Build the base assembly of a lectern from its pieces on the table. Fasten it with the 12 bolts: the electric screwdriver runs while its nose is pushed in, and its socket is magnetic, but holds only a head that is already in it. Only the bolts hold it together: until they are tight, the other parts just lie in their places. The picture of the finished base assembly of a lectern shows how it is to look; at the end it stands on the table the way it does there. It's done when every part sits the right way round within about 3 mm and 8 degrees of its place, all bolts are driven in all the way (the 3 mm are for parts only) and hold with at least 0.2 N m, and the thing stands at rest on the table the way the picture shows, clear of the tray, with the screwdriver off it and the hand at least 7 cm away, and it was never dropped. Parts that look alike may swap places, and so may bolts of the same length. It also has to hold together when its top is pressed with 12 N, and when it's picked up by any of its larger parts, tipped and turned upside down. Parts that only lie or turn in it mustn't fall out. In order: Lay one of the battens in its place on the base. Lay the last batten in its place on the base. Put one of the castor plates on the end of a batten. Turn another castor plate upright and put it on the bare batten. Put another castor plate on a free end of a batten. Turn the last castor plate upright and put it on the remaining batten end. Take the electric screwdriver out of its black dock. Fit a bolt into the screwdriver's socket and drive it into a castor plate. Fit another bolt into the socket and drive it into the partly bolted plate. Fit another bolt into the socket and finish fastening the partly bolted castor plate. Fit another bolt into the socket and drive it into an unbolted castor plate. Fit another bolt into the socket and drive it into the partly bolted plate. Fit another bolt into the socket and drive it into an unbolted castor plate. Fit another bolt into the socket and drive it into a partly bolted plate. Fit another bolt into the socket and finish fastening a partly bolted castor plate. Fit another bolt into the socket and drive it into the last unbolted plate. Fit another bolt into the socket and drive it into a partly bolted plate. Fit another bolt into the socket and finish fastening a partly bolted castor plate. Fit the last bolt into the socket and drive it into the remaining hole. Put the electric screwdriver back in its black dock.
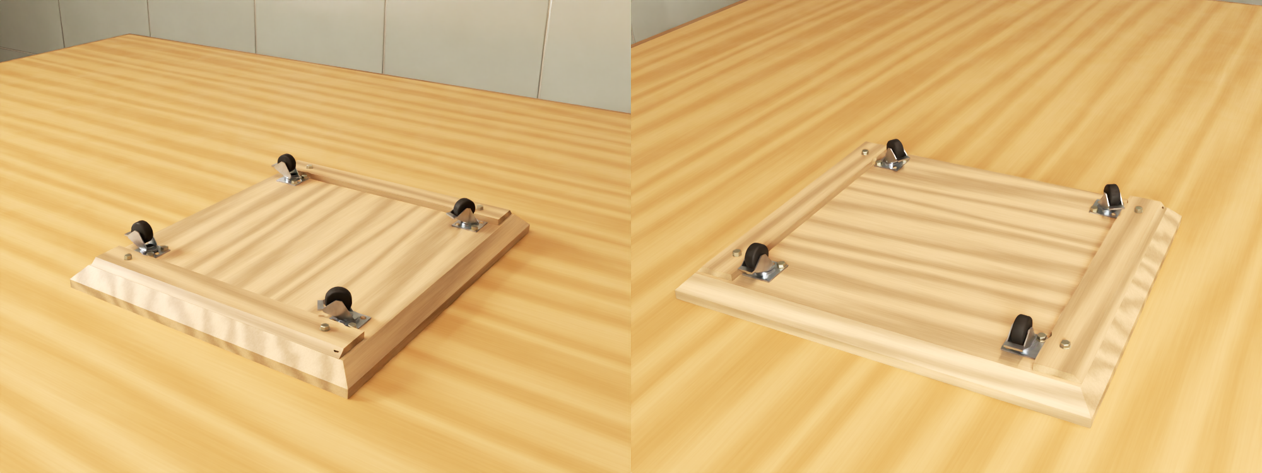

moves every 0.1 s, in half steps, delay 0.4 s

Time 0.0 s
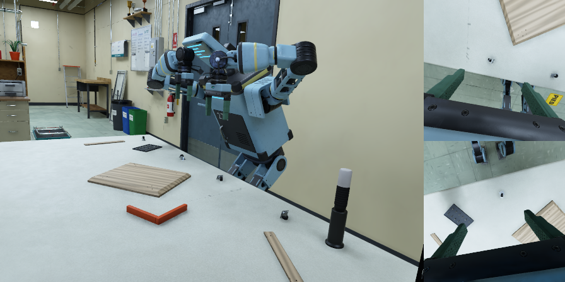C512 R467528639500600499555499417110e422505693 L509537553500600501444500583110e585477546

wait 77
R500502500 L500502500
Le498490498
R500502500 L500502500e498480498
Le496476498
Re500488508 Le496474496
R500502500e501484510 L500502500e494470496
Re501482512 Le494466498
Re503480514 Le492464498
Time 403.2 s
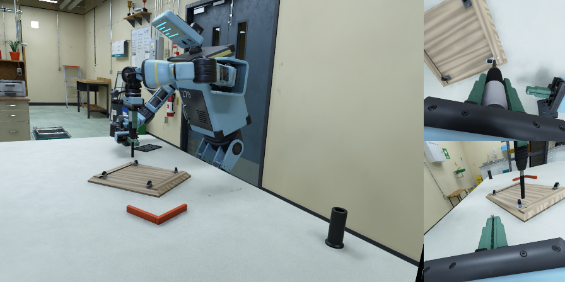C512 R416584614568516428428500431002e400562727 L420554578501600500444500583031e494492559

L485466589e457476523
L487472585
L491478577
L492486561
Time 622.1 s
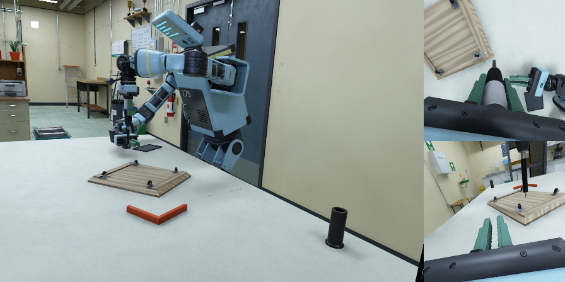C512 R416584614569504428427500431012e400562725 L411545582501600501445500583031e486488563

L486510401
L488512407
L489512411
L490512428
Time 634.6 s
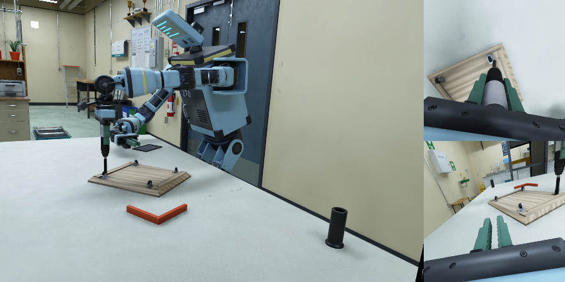C512 R416584615569507428428500431000e399561726 L405565534500600501445500583031e472502570

R502512600539488542500 L500450502
R500512604539486544500 L500464500e500476500
R500512606539486544500 L500478500
R500512606537486546500 L500490500
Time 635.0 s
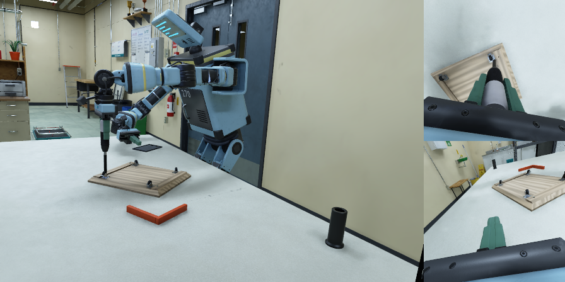C512 R417586629569535437433499426000e388553740 L405558534500600500445500583031e474498569

R498512606537486548500
R496510606537486548500e473440520
R494508605535486548500
R494506605533486550500
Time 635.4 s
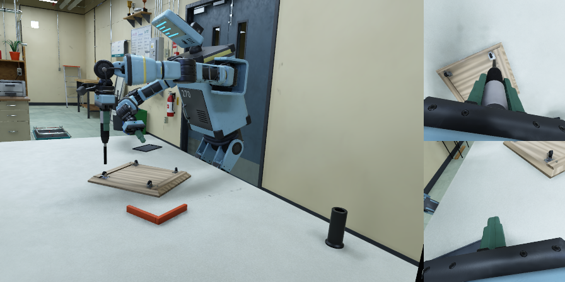C512 R417588652556571457440498420000e377536751 L405552534500600501445500583031e474495569

R494506601531486548500
R493508587527488542500
R494512568520490535500
R495518546516494525500
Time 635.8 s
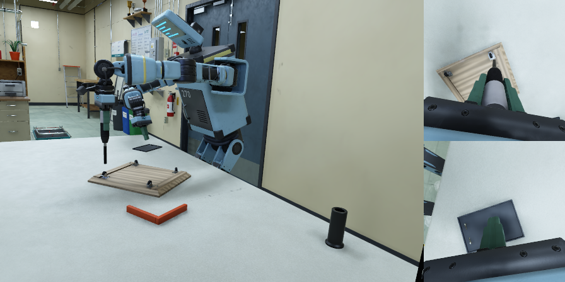C512 R416589675528594482449499414000e372526756 L405552534501600501445500583031e474495569

R496520526511496515500
R499516512
R502510504
R502506500
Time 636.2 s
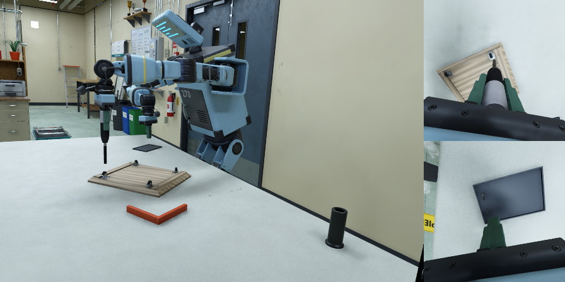C512 R414592690502600498455499411000e372525756 L405552534500600501445500583031e474495569

hold
hold
hold
hold
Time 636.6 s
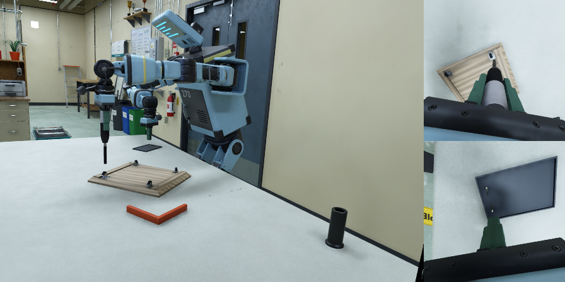C512 R414594691500600500456500410000e372526755 L405552534501600501445500583031e474495569

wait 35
R502498500500500500514
R510496495500500500509
R521494491
R531498486
R535500482
R531504484
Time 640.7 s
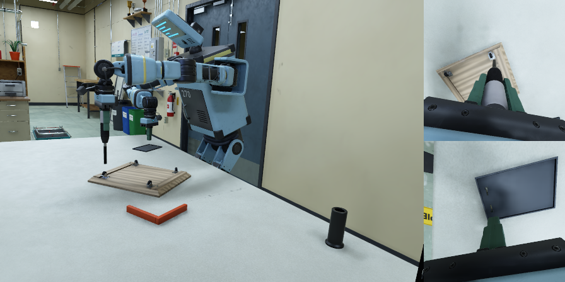C512 R415594691500600500456500410008e372527754 L405552534501600501445500583031e474495569

R523508489e502510474
R514512495
R506510498
R502506500
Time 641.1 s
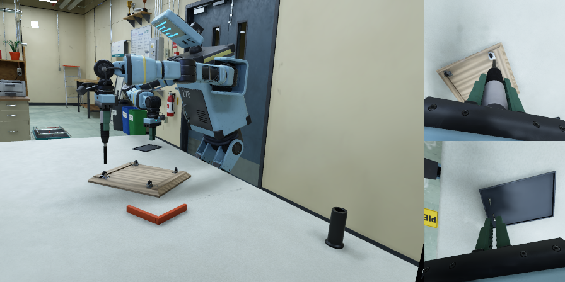C512 R421594688500600500456500410008e373530747 L405552534501600501445500583031e474495569

hold
hold
hold
hold
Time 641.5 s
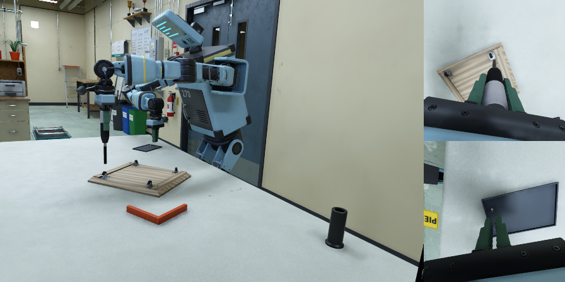C512 R424596687500600500456500410008e374531745 L405552534501600501445500583031e474495569

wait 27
R500504500
R500510500
R502516500500498500500
R502520498
R502522500
R502520500
R500516500
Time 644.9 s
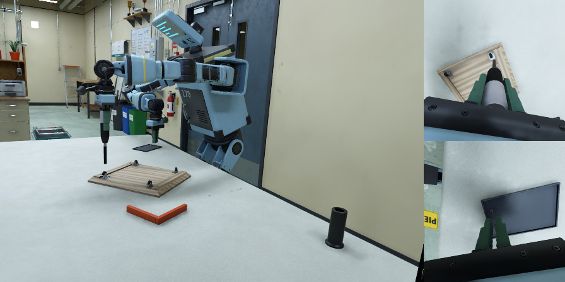C512 R424597687500600500456500410008e374532745 L405552534501600501445500583031e474495569

R500510500
R500506502
hold
hold
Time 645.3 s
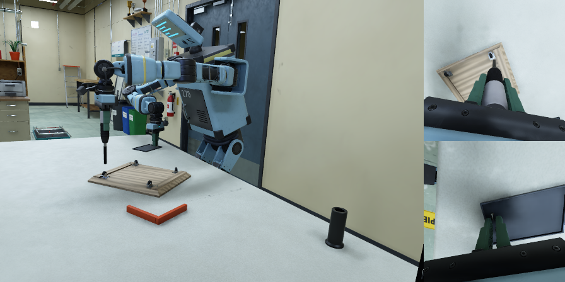C512 R424602687500600500457500410008e375534745 L405552534501600501445500583031e474495569

hold
hold
hold
hold
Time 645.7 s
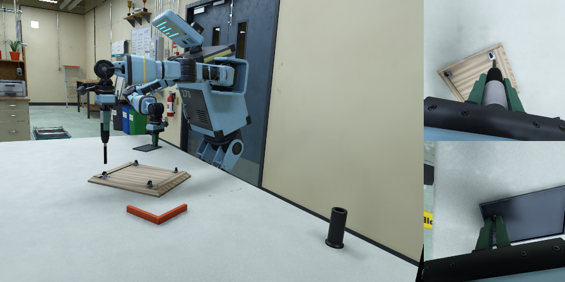C512 R424602687500600500457500410008e375534745 L405552534501600501445500583031e474495569

R500506502500500500492
hold
R500506500
hold
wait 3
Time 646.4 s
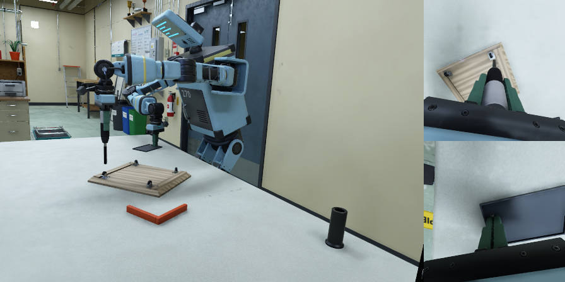C512 R424602687500600500457500410002e375534745 L405552534501600501445500583031e474495569

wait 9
R500500498 L501498510
R500492498 L501496522
R499480486496502494500 L502490540
R498472472491504485500 L506484560
R497472450486506473500 L509480580
R496476428480510465500 L512478593e535478484
